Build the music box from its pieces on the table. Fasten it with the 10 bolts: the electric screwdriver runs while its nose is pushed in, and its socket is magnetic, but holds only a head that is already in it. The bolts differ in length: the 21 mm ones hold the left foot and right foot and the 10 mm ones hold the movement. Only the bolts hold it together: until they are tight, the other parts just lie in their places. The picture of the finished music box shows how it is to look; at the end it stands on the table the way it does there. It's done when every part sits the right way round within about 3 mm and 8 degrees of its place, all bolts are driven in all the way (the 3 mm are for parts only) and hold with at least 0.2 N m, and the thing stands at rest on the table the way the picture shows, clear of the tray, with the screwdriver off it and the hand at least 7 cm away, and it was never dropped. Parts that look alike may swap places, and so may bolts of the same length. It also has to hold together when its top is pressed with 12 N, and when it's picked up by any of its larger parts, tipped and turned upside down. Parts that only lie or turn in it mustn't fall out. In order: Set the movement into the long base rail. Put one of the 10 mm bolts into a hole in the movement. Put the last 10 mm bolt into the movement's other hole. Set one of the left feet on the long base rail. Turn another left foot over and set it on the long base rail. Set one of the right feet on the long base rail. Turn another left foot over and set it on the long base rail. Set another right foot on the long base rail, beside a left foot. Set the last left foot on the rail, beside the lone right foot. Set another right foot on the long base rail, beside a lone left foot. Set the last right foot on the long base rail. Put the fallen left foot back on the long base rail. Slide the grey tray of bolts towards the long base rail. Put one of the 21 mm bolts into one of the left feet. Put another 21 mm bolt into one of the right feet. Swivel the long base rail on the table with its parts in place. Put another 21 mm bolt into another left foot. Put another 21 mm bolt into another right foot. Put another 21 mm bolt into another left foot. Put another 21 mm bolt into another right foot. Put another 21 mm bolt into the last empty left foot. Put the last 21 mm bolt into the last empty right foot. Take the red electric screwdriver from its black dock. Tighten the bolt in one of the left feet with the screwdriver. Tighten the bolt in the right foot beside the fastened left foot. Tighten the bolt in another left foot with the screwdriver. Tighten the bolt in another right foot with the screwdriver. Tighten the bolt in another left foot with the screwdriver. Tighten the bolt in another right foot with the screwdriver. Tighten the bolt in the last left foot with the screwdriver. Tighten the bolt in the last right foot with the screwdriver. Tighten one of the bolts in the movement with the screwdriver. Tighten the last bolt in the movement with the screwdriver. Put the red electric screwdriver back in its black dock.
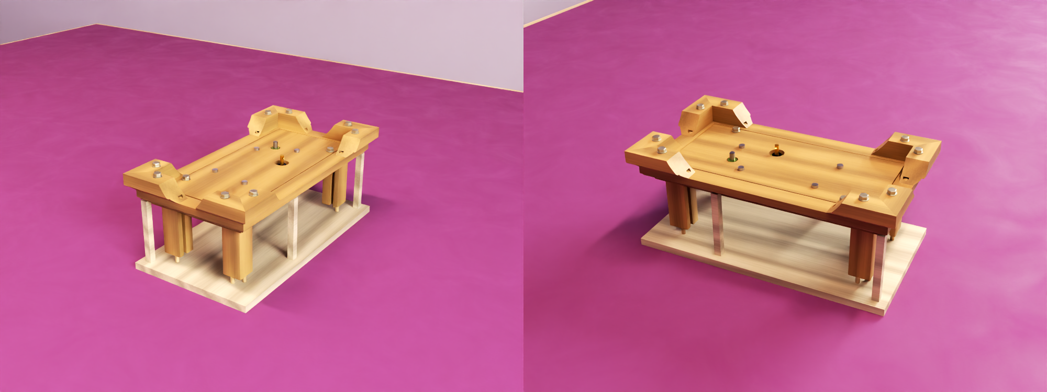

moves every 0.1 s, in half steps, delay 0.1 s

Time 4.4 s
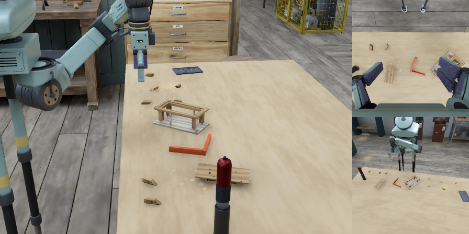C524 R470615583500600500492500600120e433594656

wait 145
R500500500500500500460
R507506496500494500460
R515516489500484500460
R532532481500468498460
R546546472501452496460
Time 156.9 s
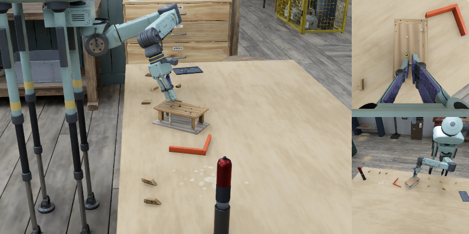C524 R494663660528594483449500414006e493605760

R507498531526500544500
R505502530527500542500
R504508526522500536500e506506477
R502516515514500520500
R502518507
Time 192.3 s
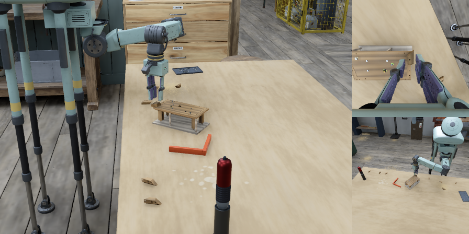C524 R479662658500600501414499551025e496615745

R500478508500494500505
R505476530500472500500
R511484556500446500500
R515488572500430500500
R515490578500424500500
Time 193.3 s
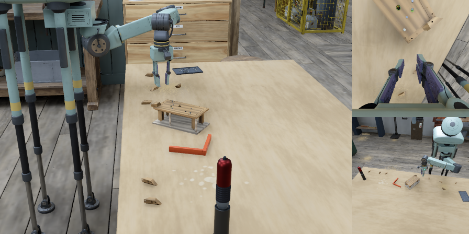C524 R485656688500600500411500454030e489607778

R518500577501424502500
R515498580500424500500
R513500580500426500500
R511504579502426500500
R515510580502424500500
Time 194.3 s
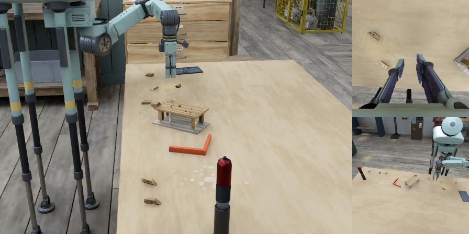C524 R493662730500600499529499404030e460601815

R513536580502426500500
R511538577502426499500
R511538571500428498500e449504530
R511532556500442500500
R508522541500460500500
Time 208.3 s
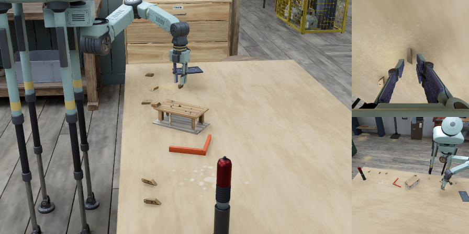C524 R504680757500600500585500448025e446606825

R503518511
R503520505
R502520500
R502516500
R502508500
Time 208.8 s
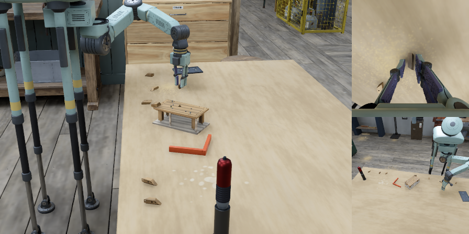C524 R504685758500600500585500448025e446608826

Re500508502
R500500500500502500488
hold
hold
hold
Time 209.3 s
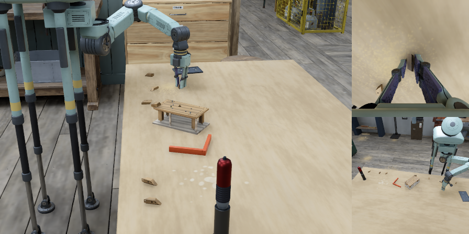C524 R504686759500600500585500447014e446609826

hold
R500500498503500505500
R502500499508500510500
R505498497512500517500
R505498495514500524500
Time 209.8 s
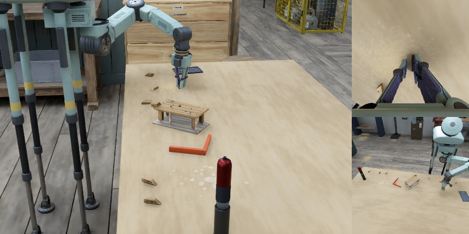C524 R505686758493600505585508447014e451608823

R507498496517500529500
R507498496517500529500
R505498495516500525500
R503498497514500520500
R502498499509500513500
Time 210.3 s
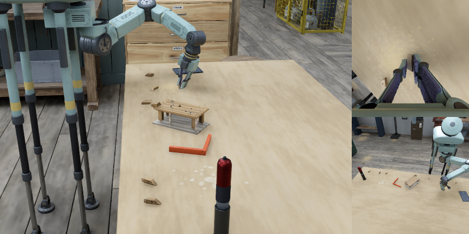C524 R506685757470594518580535451014e466606811

R502498500503500505504
R504498499501500502500
R507496498503500503500
R510498494503500503500
R510496494
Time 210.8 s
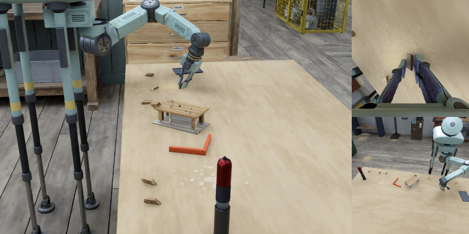C524 R508684756467592521578540452019e469606808

R510496494497500497500
R507494496494500490500
R505496497494500490500
hold
R502496500497500497500
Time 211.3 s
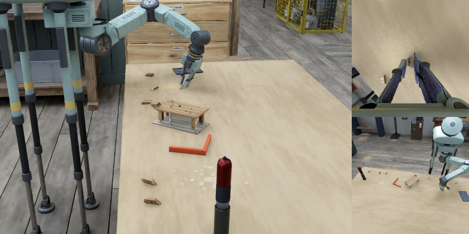C524 R509683756471594518580534451018e468606810

R500488500496500493511
R496486499491500485500
R492488498487500478500
R490494498484500473500
R492496498482500473500
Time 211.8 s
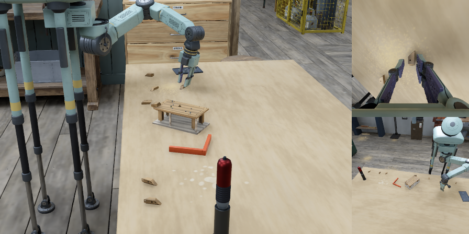C524 R508681755486598510584518448029e459604816

R493496496484500475500
R493496496486500480500
R497498497493500488500
R498498500497500495500
R500500500
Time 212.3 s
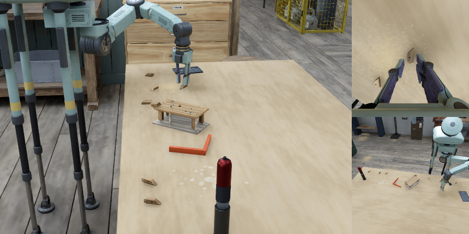C524 R507680755500600501585500447029e449605823

hold
hold
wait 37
R500502500500500500503
R504512507500500500503
R508522510500500500497
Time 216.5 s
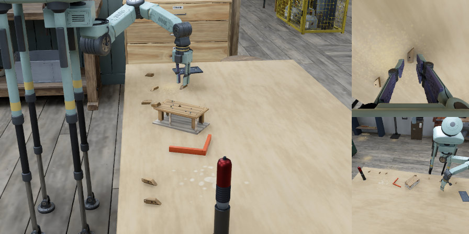C524 R507681755500600501585500447033e449605823

R506526508
R501522502
R498514500
hold
R500500500
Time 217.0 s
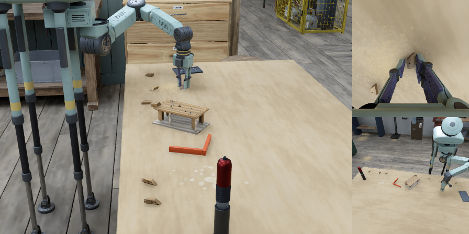C524 R508685756500600500585500447027e450608823

R502500500500500500473
hold
R500500500
hold
hold
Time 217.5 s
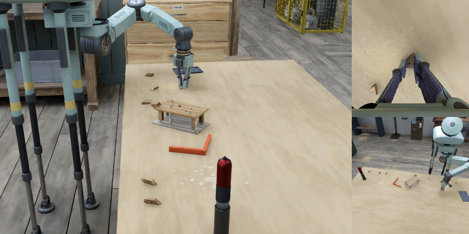C524 R508685756500600500585500447017e450608823

hold
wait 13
R500496500
R500484500
R501470494
R507452473e516484487
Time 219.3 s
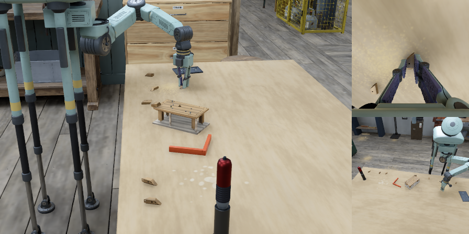C524 R508683756500600500585500447017e450606823

R513442448
R517442424
R518452414
R517456407e567502449
R517458407e569514447
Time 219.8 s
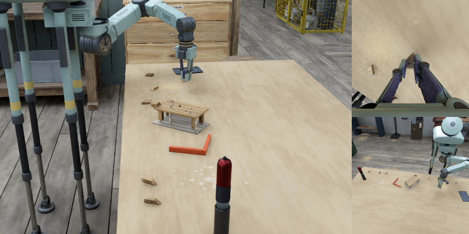C524 R511670739500600501585500447017e463601812

R519466408
R522470406
R521476402
R521482400498498500500
R520488398
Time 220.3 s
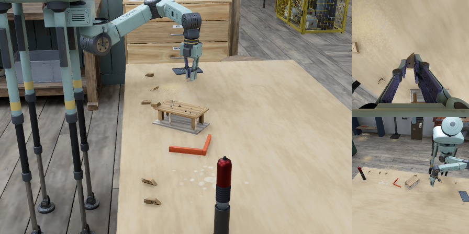C524 R516661714500600501585501447017e479599793

R517492401e546502417
R515496399
R518502395
R522504396
R524502399
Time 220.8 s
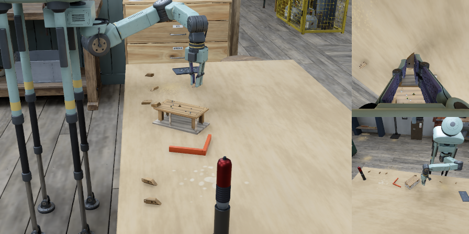C524 R521660687499600500585501448017e489600769

R521500402
R517500399
R517502401
R519504400
R518506404
